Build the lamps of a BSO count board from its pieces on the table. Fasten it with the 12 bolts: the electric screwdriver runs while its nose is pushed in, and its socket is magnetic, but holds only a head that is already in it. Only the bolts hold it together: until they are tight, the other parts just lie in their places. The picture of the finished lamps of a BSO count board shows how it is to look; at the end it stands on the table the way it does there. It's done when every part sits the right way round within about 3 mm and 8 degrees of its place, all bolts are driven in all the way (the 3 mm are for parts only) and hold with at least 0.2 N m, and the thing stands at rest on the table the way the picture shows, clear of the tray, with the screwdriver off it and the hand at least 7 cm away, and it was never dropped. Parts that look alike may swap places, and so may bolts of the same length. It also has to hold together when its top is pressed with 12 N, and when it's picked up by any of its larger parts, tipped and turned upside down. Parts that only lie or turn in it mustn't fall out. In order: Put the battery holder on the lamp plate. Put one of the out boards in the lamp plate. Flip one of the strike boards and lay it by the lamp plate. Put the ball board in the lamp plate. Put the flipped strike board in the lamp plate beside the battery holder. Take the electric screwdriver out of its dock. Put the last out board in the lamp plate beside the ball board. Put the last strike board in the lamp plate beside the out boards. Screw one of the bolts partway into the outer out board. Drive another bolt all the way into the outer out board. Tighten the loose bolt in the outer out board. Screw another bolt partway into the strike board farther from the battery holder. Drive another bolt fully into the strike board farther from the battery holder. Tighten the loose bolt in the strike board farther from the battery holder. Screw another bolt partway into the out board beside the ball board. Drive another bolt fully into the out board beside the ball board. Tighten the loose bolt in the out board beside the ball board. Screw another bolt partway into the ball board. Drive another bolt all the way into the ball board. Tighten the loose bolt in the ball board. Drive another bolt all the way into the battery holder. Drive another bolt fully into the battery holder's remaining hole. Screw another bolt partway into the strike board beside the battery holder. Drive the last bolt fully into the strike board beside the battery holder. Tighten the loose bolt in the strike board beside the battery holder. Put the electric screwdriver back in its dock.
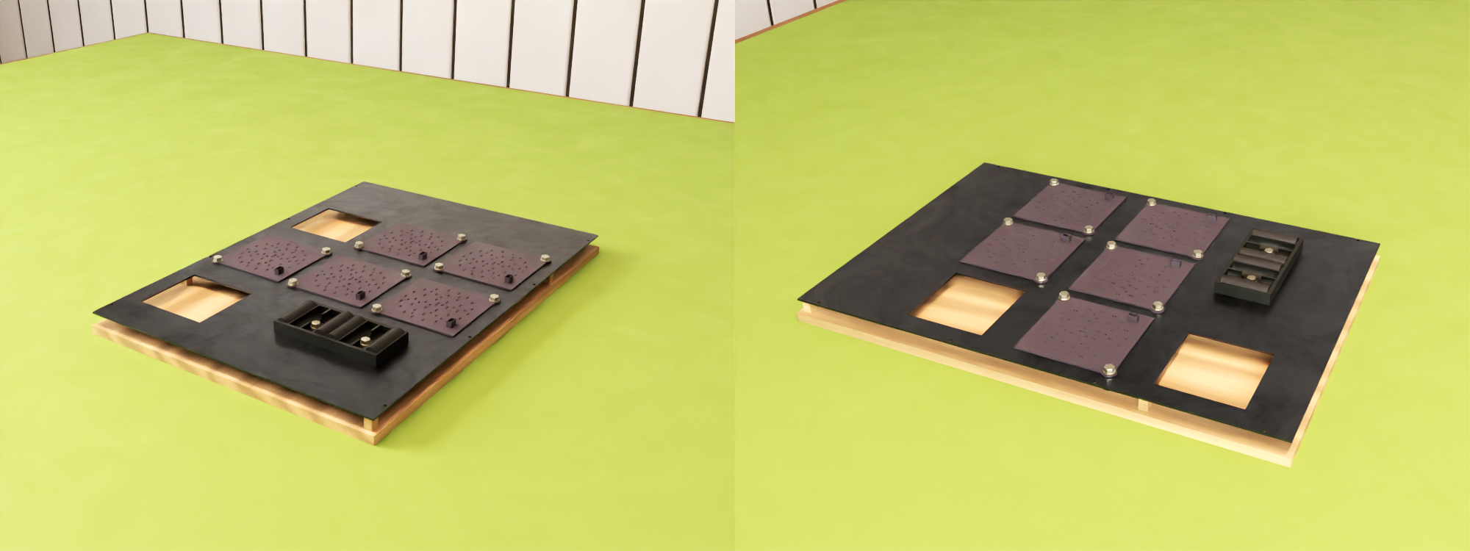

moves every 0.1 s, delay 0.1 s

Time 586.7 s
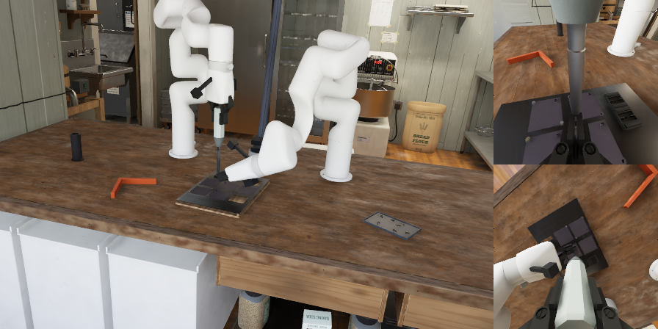C520 R478583581501600499434501575034e434508678 L482633579426547549556500583002e571521596

hold
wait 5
R500500500500499501500
R501499500500496501500
R501499499500493501500
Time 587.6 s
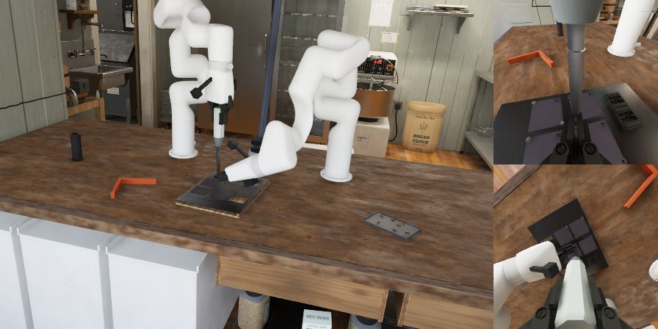C520 R478583581501600499433501574034e434508678 L482633579426547549555500583002e571521596

R501499499500488500500
R500499499500483500500
R500499500500481500500
R500500500500481500500
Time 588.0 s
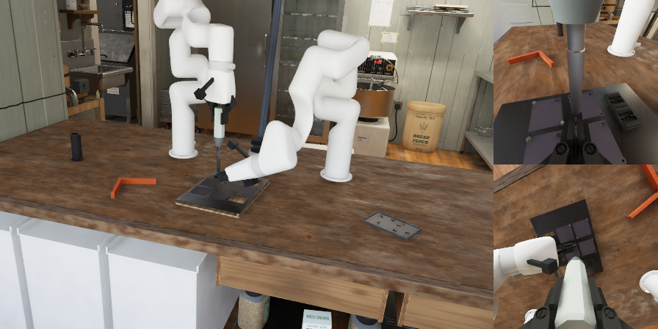C520 R479583581500600499417501556034e434508678 L482633579426547549555500583002e571521596

R500500500500481500500
R500500500500481500500
R501499499500481500500
R501499499500481500500
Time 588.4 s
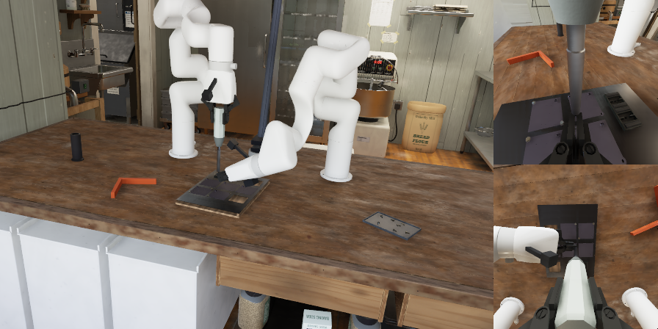C520 R479583581501600500405501530034e434508677 L482633579426547549555500583002e571521596

R501499500500481500500
R500499500499481499500
R500499499500481499500
R500499499500482500500
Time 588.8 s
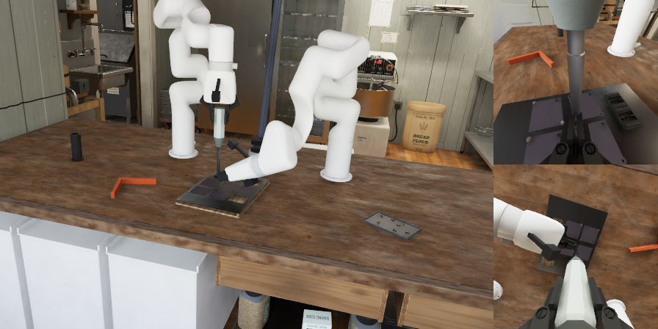C520 R479584581501600500400501502034e434508677 L482633579426546549555500583002e571521596

R501499500500482500500
R500499500499484499500
R500499499500487499500
R500499499500490500500
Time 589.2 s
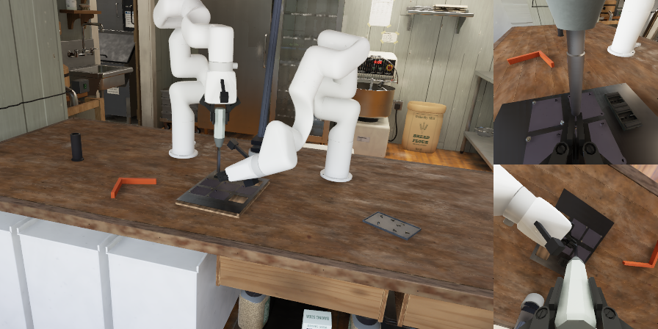C520 R479584580501600500403501477034e434508677 L482633579426546549555500583002e571521596

R500499500500493500500
R500499500
R500500500499499500500
hold
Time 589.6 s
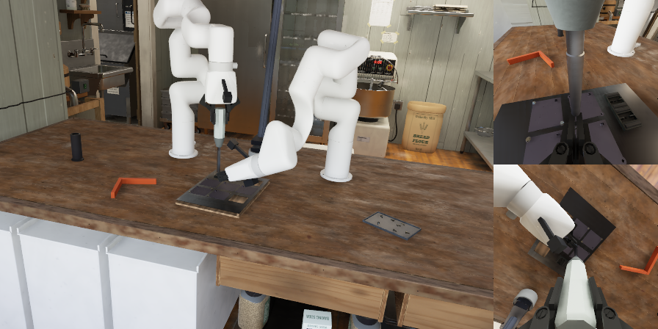C520 R479584580501600500404501471034e434508677 L482633579426547549555500583002e571521596

R500499500
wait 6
L500500500500500500514
L500500500500500500506
hold
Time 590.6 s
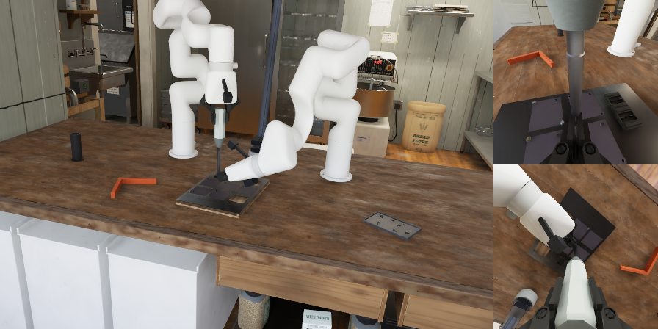C520 R479584580501600500404501471034e434508677 L482633579426547549555500583005e571521596

hold
hold
hold
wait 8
L504501498
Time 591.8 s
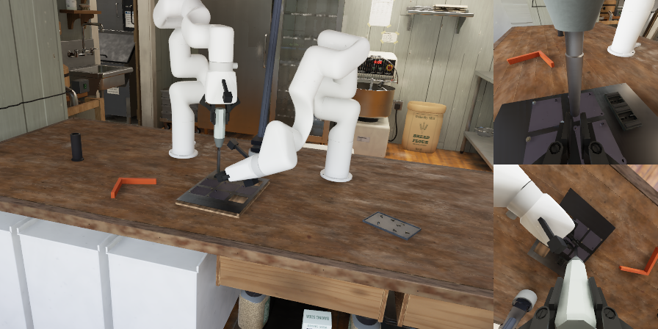C520 R479584580501600499404501471034e433508677 L482633579426546549555500583012e571521596

L513502495
L521503501499500499500
L524504517498500497500
R500503500 L523505532498501496500
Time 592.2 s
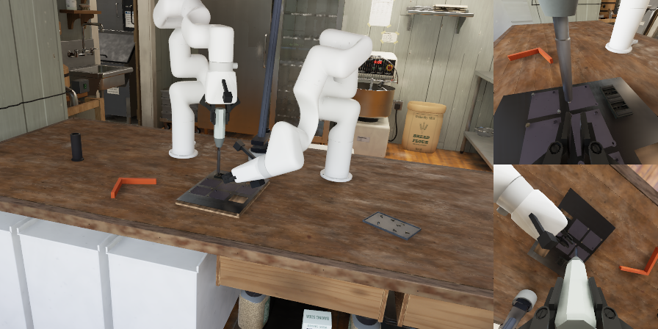C520 R479584580501600500404501471034e433508677 L490634581427549548556500583012e574519599

R500510500 L522505535497500496500
R500515501 L518505531497500497500
R499515501 L514507526499500497500
R499513500 L508508513499500498500
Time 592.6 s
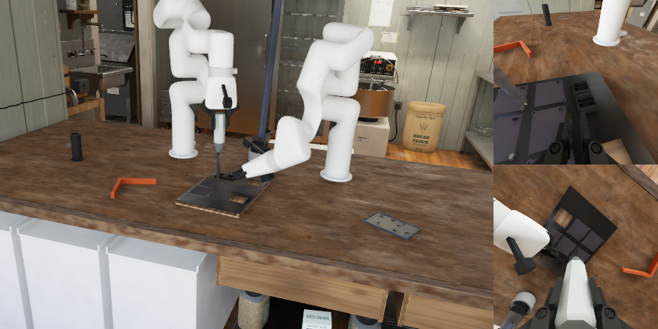C520 R479589581501600499404501471034e434508676 L498637594430554547555500583012e577514607

R500512500 L504508507
R500510501 L501506503
R500506500
R500503500 L500501500
